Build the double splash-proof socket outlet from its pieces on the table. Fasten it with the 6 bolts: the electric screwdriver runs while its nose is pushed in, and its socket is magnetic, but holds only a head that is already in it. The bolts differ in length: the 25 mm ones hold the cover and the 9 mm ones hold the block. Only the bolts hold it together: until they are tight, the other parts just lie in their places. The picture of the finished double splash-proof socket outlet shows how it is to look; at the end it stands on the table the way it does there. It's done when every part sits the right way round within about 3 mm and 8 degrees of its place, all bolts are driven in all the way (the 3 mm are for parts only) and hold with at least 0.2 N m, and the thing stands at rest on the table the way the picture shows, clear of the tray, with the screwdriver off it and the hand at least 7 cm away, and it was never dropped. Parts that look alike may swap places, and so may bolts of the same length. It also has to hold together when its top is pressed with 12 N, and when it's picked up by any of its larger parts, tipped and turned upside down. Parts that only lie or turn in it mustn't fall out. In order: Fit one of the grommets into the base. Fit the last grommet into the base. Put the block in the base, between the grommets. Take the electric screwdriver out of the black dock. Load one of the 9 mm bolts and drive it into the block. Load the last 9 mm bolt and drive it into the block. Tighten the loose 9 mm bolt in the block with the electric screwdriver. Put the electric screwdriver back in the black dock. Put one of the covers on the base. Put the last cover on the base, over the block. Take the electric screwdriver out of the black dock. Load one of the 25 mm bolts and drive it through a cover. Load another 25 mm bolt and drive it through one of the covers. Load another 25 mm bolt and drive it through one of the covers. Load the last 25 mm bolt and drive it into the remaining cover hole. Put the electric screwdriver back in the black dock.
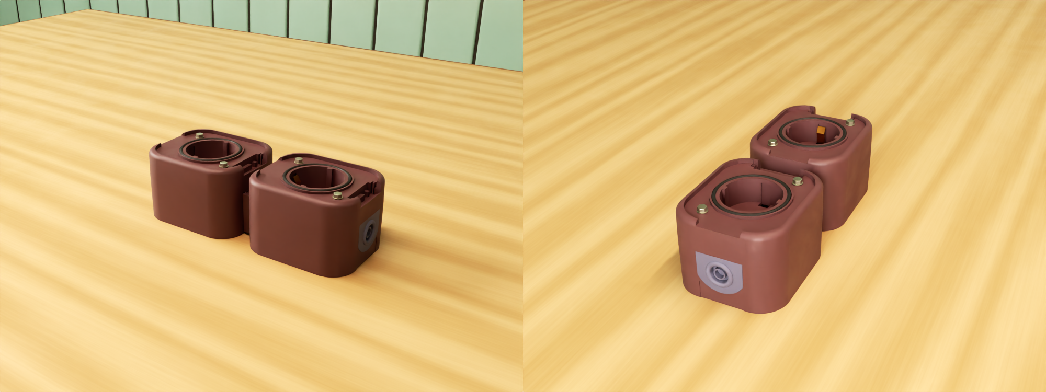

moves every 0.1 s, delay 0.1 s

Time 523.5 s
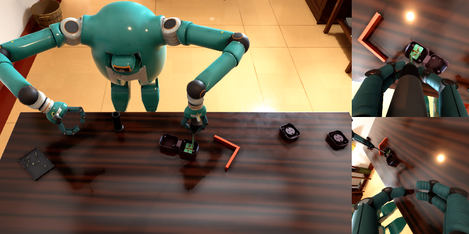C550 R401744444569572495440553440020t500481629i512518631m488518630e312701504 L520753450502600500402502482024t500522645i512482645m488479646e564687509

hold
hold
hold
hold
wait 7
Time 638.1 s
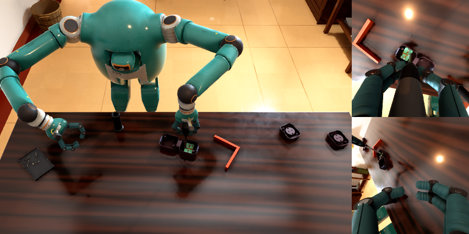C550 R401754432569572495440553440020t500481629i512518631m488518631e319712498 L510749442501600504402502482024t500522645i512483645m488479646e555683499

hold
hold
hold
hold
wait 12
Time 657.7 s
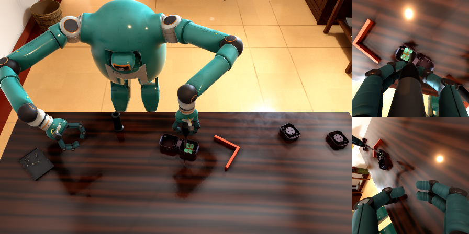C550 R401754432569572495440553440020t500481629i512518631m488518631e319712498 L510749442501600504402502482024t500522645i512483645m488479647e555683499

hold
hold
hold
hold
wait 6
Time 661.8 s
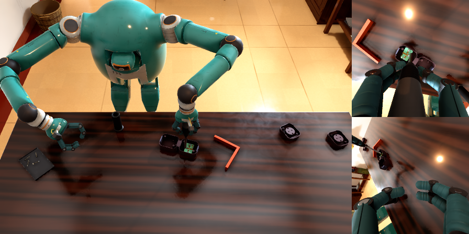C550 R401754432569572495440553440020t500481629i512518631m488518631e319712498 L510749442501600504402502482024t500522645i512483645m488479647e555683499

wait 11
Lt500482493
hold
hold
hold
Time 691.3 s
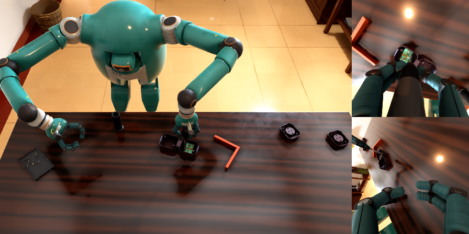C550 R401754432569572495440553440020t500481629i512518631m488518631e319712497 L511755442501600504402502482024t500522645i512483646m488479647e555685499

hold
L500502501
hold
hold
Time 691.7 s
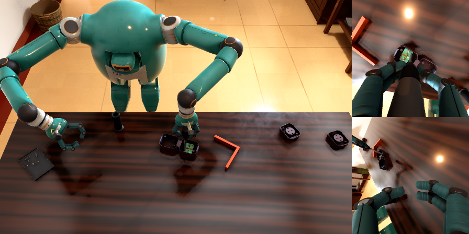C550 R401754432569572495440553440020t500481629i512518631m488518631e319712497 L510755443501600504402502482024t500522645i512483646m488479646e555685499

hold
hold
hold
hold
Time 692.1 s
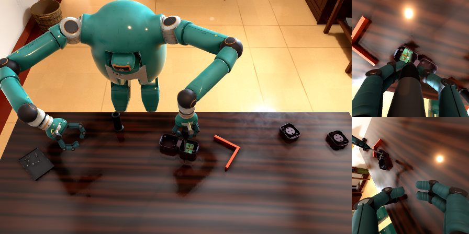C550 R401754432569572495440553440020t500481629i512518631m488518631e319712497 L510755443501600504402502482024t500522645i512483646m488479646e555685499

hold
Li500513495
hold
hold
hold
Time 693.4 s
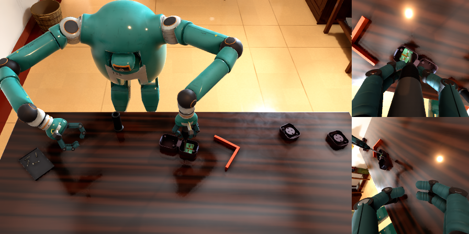C550 R401754432569572495440553440020t500481629i512518631m488518631e319712497 L510756443501600504402502482024t500522645i512483645m488479646e555685499

hold
hold
hold
hold
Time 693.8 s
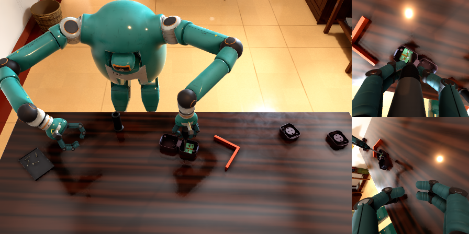C550 R401754432569572495440553440020t500481629i512518631m488518631e319712497 L510756443501600504402502482024t500522645i512483645m488479646e555685499

hold
hold
hold
hold
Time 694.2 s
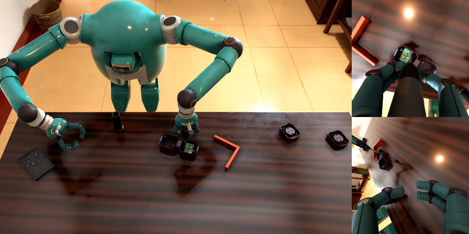C550 R401754432569572495440553440020t500481629i512518631m488518631e319712497 L510756443501600504402502482024t500522645i512483645m488479646e555685499

hold
hold
hold
hold
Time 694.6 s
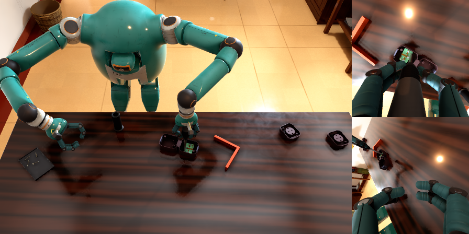C550 R401754432569572495440553440020t500481629i512518631m488518631e319712497 L510756443501600504402502482024t500522645i512483645m488479646e555685499

hold
hold
hold
hold
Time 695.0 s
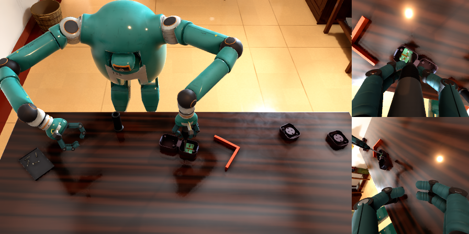C550 R401754432569572495440553440020t500481629i512518631m488518631e319712497 L510756443501600504402502482024t500522645i512483645m488479646e555685499

hold
hold
hold
hold
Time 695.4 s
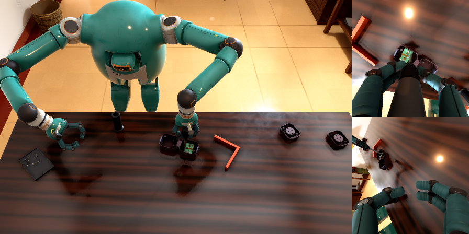C550 R401754432569572495440553440020t500481629i512518631m488518631e319712497 L510756443501600504402502482024t500522645i512483645m488479646e555685499

hold
hold
hold
hold
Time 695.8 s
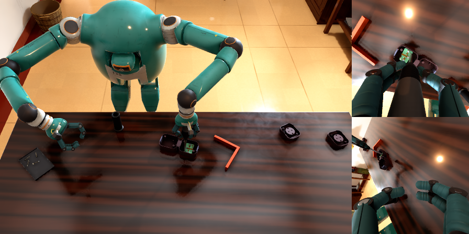C550 R401754432569572495440553440020t500481629i512518631m488518631e319712497 L510756443501600504402502482024t500522645i512483645m488479646e555685499

hold
hold
hold
hold
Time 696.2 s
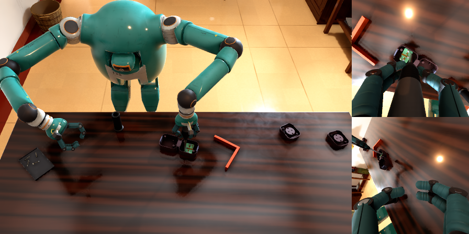C550 R401754432569572495440553440020t500481629i512518631m488518631e319712497 L510756443501600504402502482024t500522645i512483645m488479646e555685499

hold
hold
hold
hold
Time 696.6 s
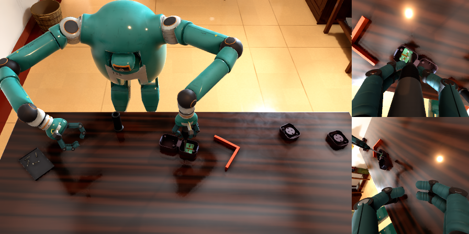C550 R401754432569572495440553440020t500481629i512518631m488518631e319712497 L510756443501600504402502482024t500522645i512483645m488479646e555685499

hold
hold
hold
hold
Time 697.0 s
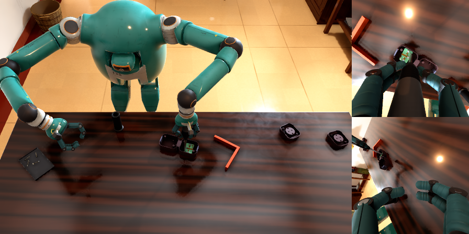C550 R401754432569572495440553440020t500481629i512518631m488518631e319712497 L510756443501600504402502482024t500522645i512483645m488479646e555685499

hold
hold
hold
hold
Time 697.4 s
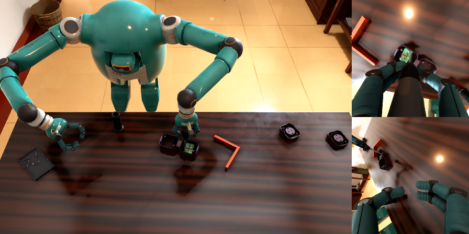C550 R401754432569572495440553440020t500481629i512518631m488518631e319712497 L510756443501600504402502482024t500522645i512483645m488479646e555685499

hold
hold
hold
hold
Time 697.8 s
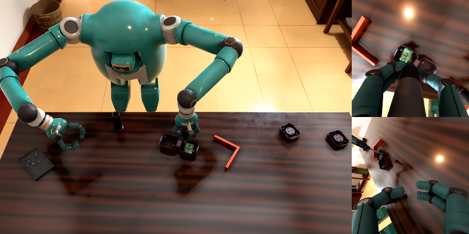C550 R401754432569572495440553440020t500481629i512518631m488518631e319712497 L510756443501600504402502482024t500522645i512483645m488479646e555685499

hold
hold
hold
hold
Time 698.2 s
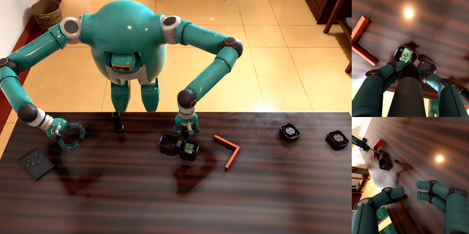C550 R401754432569572495440553440020t500481629i512518631m488518631e319712497 L510756443501600504402502482024t500522645i512483645m488479646e555685499

hold
hold
hold
hold
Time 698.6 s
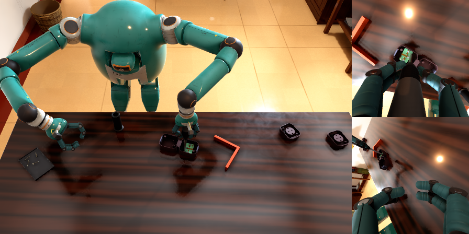C550 R401754432569572495440553440020t500481629i512518631m488518631e319712497 L510756443501600504402502482024t500522645i512483645m488479646e555685499

hold
hold
hold
hold
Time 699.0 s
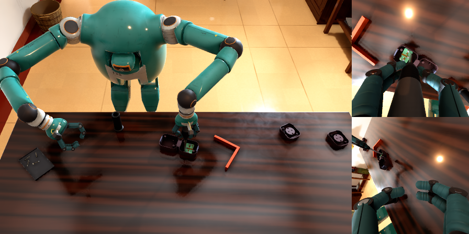C550 R401754432569572495440553440020t500481629i512518631m488518631e319712497 L510756443501600504402502482024t500522645i512483645m488479646e555685499

hold
hold
hold
hold
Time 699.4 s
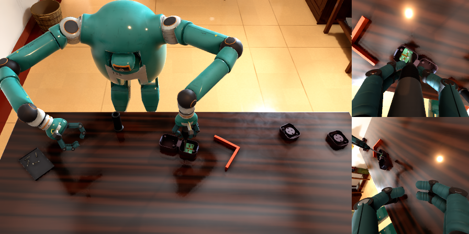C550 R401754432569572495440553440020t500481629i512518631m488518631e319712497 L510756443501600504402502482024t500522645i512483645m488479646e555685499

hold
hold
hold
hold
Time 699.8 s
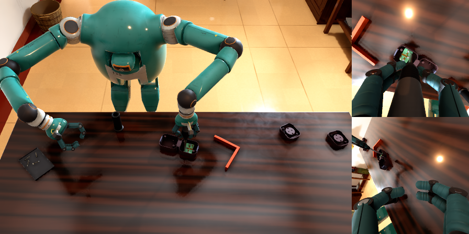C550 R401754432569572495440553440020t500481629i512518631m488518631e319712497 L510756443501600504402502482024t500522645i512483645m488479646e555685499

hold
hold
hold
hold
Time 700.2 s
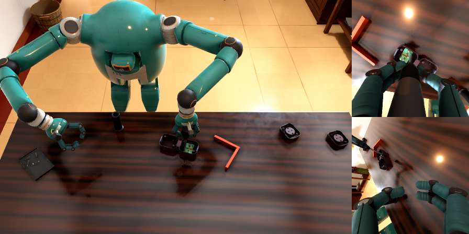C550 R401754432569572495440553440020t500481629i512518631m488518631e319712497 L510756443501600504402502482024t500522645i512483645m488479646e555685499

hold
hold
hold
hold
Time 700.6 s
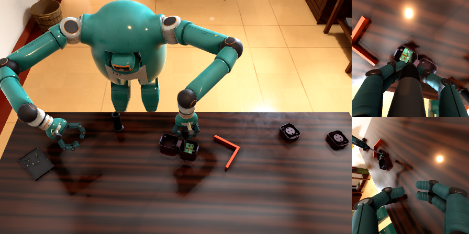C550 R401754432569572495440553440020t500481629i512518631m488518631e319712497 L510756443501600504402502482024t500522645i512483645m488479646e555685499

hold
hold
hold
Li500513495
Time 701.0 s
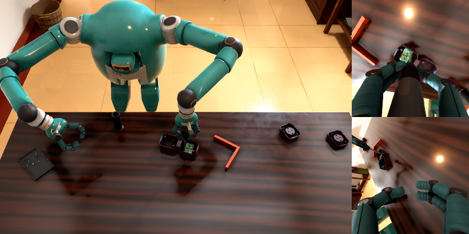C550 R401754432569572495440553440020t500481629i512518631m488518631e319712497 L510756443501600504402502482024t500522645i512483645m488479646e555685499

hold
hold
hold
hold
hold
hold
hold
hold
hold
hold
hold
hold
hold
hold
hold
hold
hold
Lm500515495
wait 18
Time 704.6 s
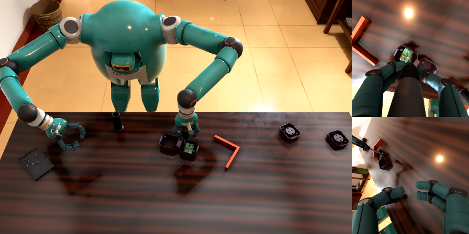C550 R401754432569572495440553440020t500481629i512518631m488518631e319712497 L510756443501600504402502482024t500522645i512483645m488479646e555685499

hold
hold
hold
hold
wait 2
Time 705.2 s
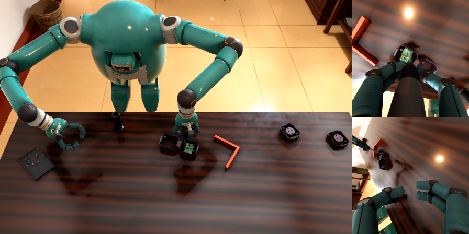C550 R401754432569572495440553440020t500481629i512518631m488518631e319712497 L510756443501600504402502482024t500522645i512483645m488479646e555685499

hold
hold
hold
hold
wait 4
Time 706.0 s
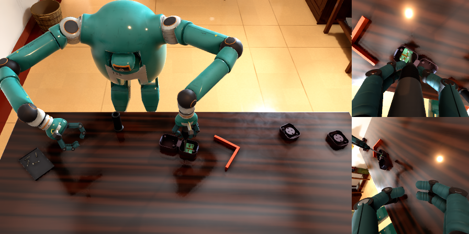C550 R401754432569572495440553440020t500481629i512518631m488518631e319712497 L510756443501600504402502482024t500522645i512483645m488479646e555685499

hold
hold
hold
hold
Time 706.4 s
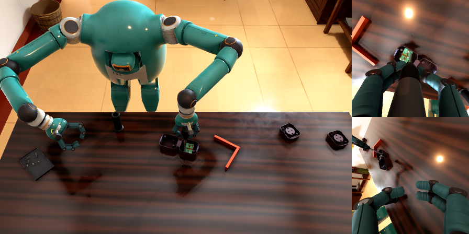C550 R401754432569572495440553440020t500481629i512518631m488518631e319712497 L510756443501600504402502482024t500522645i512483645m488479646e555685499

hold
hold
hold
hold
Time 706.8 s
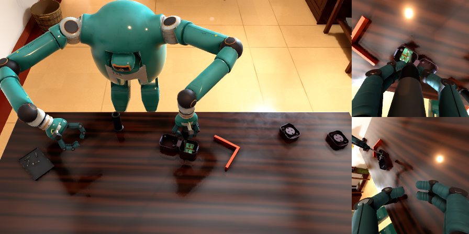C550 R401754432569572495440553440020t500481629i512518631m488518631e319712497 L510756443501600504402502482024t500522645i512483645m488479646e555685499

hold
L500499500
L500496499
L501494499
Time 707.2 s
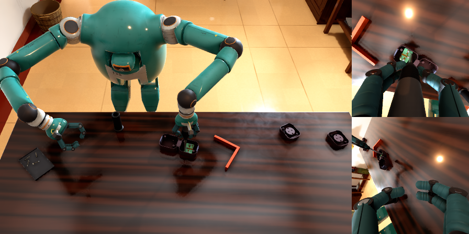C550 R401754432569572495440553440020t500481629i512518631m488518631e319712497 L510755443501600504402502482024t500522645i512483645m488479646e555685499

L500491499
L500493500
hold
hold
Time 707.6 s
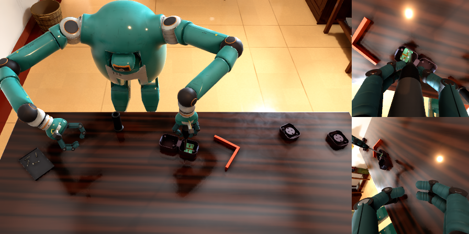C550 R401754432569572495440553440020t500481629i512518631m488518631e319712497 L511753443501600504402502482024t500522645i512483645m488479647e555684499

hold
hold
hold
hold
L500499500
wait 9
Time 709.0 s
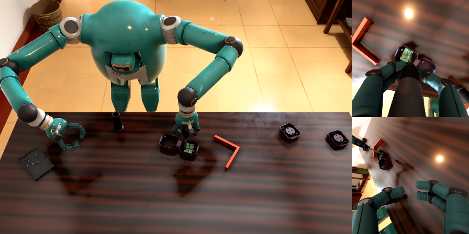C550 R401754432569572495440553440020t500481629i512518631m488518631e319712497 L511753443501600504402502482024t500522645i512483645m488479647e555684499

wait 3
Lt500483493i500514494
hold
hold
Li500513495
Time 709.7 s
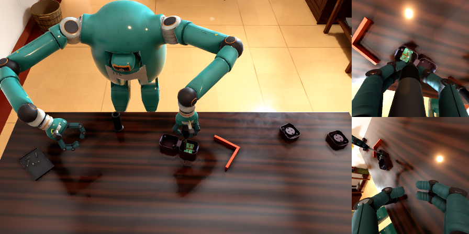C550 R401754432569572495440553440020t500481629i512518631m488518631e319712497 L511753443501600504402502482024t500522645i512483645m488479647e555684499

hold
hold
hold
hold
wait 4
